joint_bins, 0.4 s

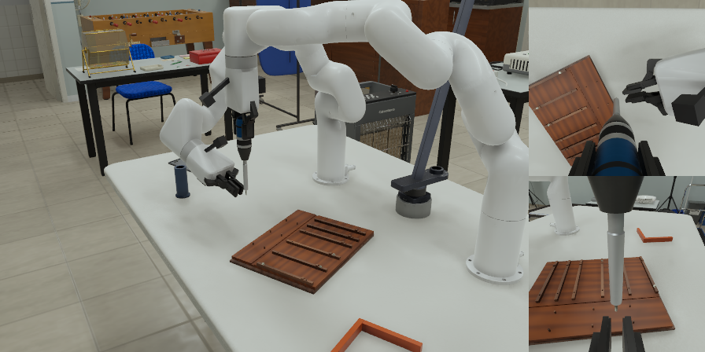R joints 8 30 -13 109 62 92 -144, 507 -150 144, -31 87 -38, 94 34 0, 10. L joints 39 29 10 63 -5 87 48, 491 -107 318, 0 -2 -100, 0 -100 2, 37. Camera 1018 978 688, -44 -81 -39, -88 48 -3

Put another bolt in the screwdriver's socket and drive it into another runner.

133 108 101 135 108 132 206 29 124 106 129 163 131 114 127 79
